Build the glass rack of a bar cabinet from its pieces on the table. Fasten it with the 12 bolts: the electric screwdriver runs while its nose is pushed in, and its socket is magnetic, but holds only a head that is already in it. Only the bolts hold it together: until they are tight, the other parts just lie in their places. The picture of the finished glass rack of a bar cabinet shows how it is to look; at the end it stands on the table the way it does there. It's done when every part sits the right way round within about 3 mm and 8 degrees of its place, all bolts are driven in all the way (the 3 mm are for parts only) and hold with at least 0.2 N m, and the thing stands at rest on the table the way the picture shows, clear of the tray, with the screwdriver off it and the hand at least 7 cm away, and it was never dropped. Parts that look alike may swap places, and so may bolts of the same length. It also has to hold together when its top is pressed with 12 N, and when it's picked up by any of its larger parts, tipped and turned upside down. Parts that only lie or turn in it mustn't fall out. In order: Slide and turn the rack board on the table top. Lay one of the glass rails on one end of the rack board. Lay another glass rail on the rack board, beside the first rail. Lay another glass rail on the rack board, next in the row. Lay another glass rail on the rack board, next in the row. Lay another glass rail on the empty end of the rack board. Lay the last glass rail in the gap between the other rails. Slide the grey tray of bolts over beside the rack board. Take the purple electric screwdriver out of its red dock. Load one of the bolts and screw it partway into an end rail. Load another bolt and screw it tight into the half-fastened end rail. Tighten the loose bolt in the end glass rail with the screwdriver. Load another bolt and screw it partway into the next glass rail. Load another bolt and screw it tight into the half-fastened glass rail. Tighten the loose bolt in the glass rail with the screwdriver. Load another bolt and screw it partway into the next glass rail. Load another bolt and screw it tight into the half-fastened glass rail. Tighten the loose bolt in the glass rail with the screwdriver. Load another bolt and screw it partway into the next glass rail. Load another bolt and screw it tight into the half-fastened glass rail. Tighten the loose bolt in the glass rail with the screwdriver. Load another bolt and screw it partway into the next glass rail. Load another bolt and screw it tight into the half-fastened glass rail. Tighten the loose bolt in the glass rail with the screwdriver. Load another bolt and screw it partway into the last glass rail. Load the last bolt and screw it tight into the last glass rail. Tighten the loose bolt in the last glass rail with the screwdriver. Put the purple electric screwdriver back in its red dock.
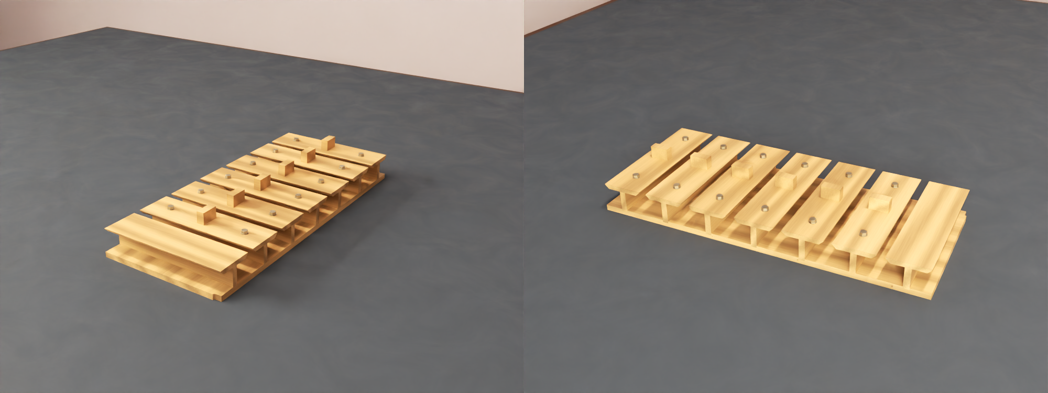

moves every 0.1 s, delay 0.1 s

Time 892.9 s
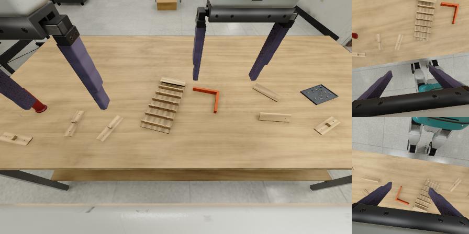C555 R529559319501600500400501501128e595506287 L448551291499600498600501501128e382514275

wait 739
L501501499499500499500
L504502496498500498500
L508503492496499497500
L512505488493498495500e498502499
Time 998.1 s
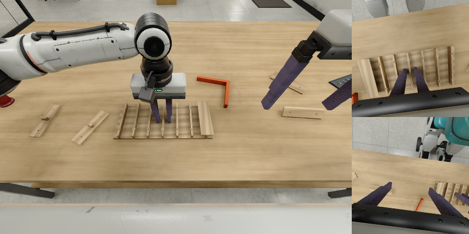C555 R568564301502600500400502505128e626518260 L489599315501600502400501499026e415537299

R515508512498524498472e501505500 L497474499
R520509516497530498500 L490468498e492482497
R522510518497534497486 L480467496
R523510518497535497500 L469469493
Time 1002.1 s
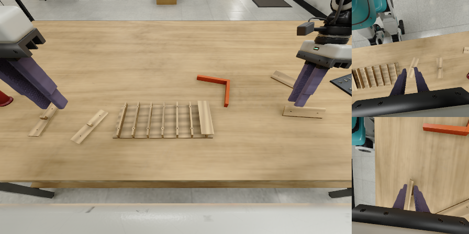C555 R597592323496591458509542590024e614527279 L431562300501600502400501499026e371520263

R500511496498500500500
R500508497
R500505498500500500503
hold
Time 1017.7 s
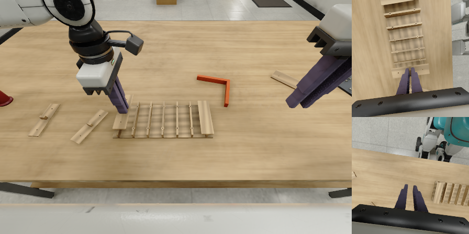C555 R567563301501600500400501501018e626521262 L460586315498600501501501400007e391516285

hold
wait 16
L499502500
L496505500
L493509500
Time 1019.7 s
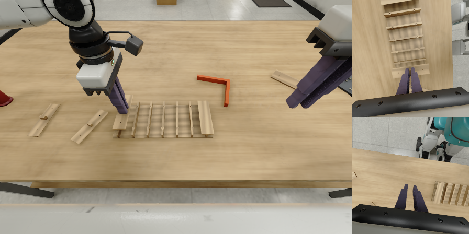C555 R567563301501600500400501501018e625521262 L459586315498600501501501400007e391517284

L490512499
L491513499
L495511500
L498507500
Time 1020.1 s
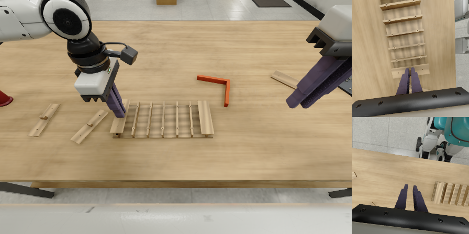C555 R567563301501600500400501501018e626521262 L456592315498600501501501400007e388519283

L499504500
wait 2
L500500500
hold
Le498523503
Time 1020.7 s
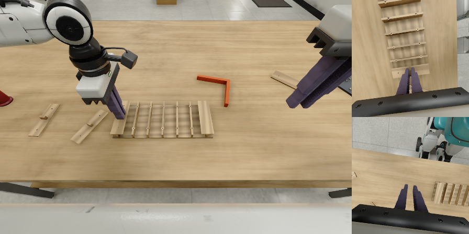C555 R567563301501600500400501501018e625521262 L455593315498600501501501400007e388520283

hold
L499501500500500500500
hold
hold
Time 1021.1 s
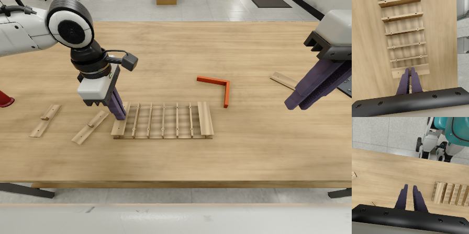C555 R567564301501600500400501501018e626521262 L455594315498600501501501400007e387527283

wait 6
L500500500500500500514
hold
hold
hold
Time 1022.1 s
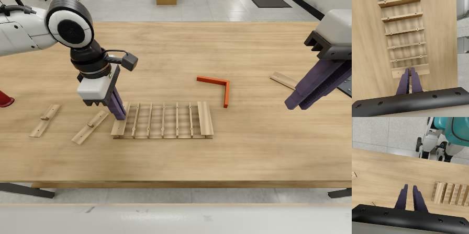C555 R567564301501600500400501501018e626521262 L455594315498600501501501400017e387527283

hold
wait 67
R502500502500502500505 L500499500
R505501505500505500500 L500497500
R509503509500511500506 L500490500
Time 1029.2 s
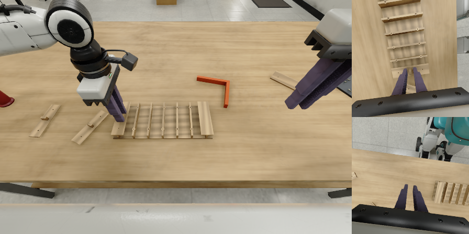C555 R568564302501600500400501505018e626522262 L455594315498600501501501400021e387527283

R514504515500519500500 L500481500
R520505520500526500512 L497474498
R525506524501531499500 L493469495
R528506526501534499506 L486467491
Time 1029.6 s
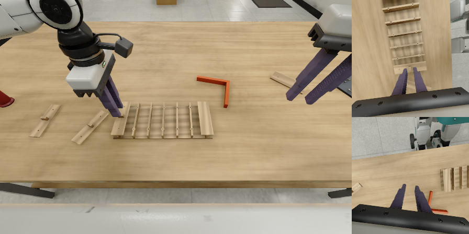C555 R575566308501600499406501535031e626523261 L454585314498600501501501400021e387524283

R529506526500535500500 L478468486
R529507526500535500506 L472471482
R528508526501535500500e500499500 L467473480
R528509527501535499503 L467477480
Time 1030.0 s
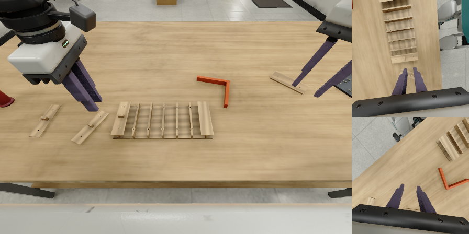C555 R588569319500600498437502578043e627525260 L444571308499600502501502400021e380520275

R528508527501535499500 L471481482
R528508528501534499500 L478486487
R528507529501534499500 L485490492
R528507529501535500500 L492495495500500501500
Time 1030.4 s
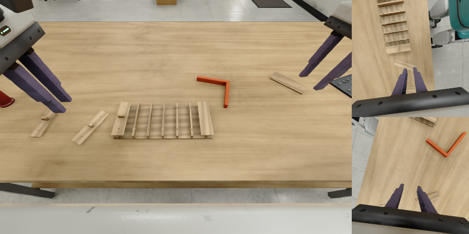C555 R600573330500600498485502599046e626525263 L433564301499600501501501400021e372520264

R528508527501535500500
R527509526500534499500
R527508527500534499500
R525509526501533499500
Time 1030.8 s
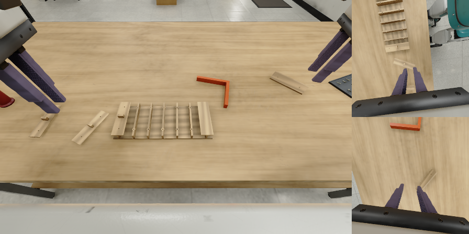C555 R613577343499600497543503590046e620525272 L432563300498600502501502400021e371520263

R522512523501529499500
R517515519501522499500
R512516513501514499500
R507515508501508499500
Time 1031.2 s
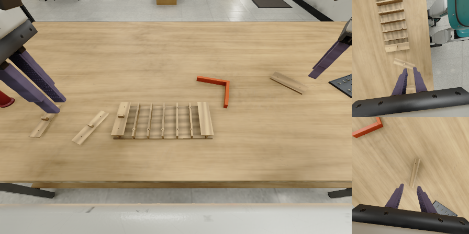C555 R620582350499600498570503571046e615526277 L432563300498600502501502400021e371520263

R503512503
R501507501
hold
hold
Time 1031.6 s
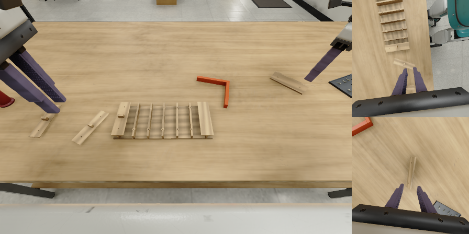C555 R622586351499600498573502568046e614528278 L432563300498600502501502400021e371520263

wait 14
R500500500500500500494
R500503500
R500508501500500500483
R500514501
R500519500500500500497
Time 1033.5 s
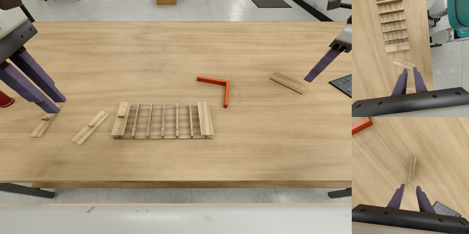C555 R622588351499600499573502568030e614528278 L432563300498600502501502400021e371520263

R500519500
R500517500
R500512500
R500508500
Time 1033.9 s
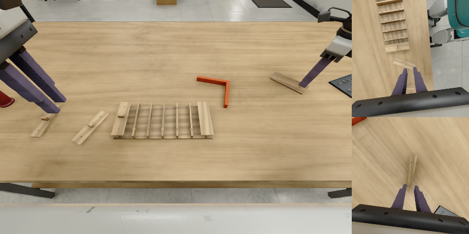C555 R622597351499600498573502568027e615532278 L432563300498600502501502400021e371520263

R500504500
R500501500500500501493
hold
hold
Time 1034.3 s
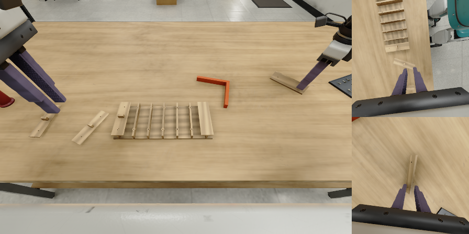C555 R622598351498600499574502568027e615533278 L432563300498600502501502400021e371520263

hold
R500500500500500500493
hold
R500500500500500500495
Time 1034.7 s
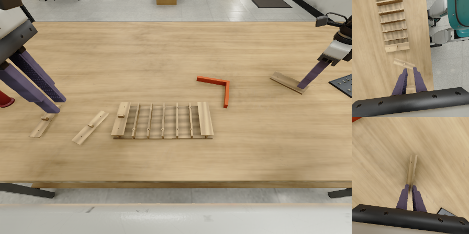C555 R622598351498600498573502568013e615533278 L432563300498600502501502400021e371520263

R500499500
R501500501501500499495
R501499501501500499495
R501499501500500499495
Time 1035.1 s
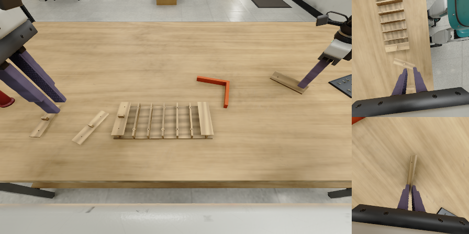C555 R622597351498600499573502568009e615532278 L432563300498600502501502400021e371520263

R502500501
hold
R501501500
hold
